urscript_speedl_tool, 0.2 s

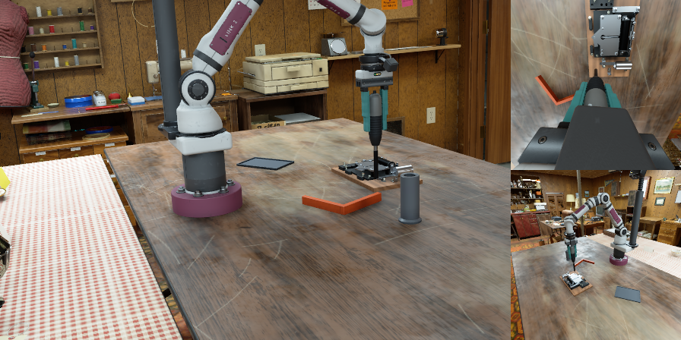R 275 290 1493, 0 100 -1, 98 0 22, 32. Camera 450, -2 25 97, 100 7 0

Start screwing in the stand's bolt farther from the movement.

speedl(in_tool([0.012, 0.050, -0.009, 0.14, -0.04, 0.00]), a=5)
rq_move(254)
